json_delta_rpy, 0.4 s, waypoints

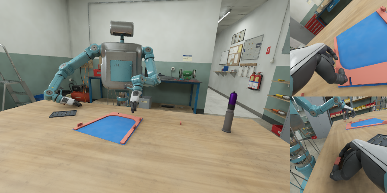R 291 -326 1, -65 49 -58, 59 80 1, 20, tips 17 22 107, 17 72 108, 6 43 74. L 585 117 53, 1 -2 -100, -100 7 -2, 21, tips 17 -21 106, 17 -72 108, 6 -44 74. Base. Camera 1373 117 353, -97 9 -24, 8 100 4

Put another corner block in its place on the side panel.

{"right": {"position": {"x": -0.2, "y": 0.1, "z": -0.3}, "rotation": {"roll": 0.0, "pitch": 0.1, "yaw": -0.5}, "grip": 0.13, "thumb": {"thumb_x": 0.0, "thumb_y": 5.0, "thumb_z": 0.0}, "index": {"index_x": 0.0, "index_y": -7.9, "index_z": 0.0}, "middle": {"middle_x": 0.1, "middle_y": 0.8, "middle_z": -0.5}}, "left": {"position": {"x": 0.1, "y": 0.0, "z": -0.1}, "rotation": {"roll": 0.3, "pitch": -0.4, "yaw": 0.0}, "thumb": {"thumb_x": 0.4, "thumb_y": -0.1, "thumb_z": 0.1}, "index": {"index_x": -0.1, "index_y": -0.1, "index_z": 0.0}, "middle": {"middle_x": 0.0, "middle_y": 0.0, "middle_z": 0.1}}, "base": {"forward": 0.0, "left": 0.7, "turn_left": 0.0}}
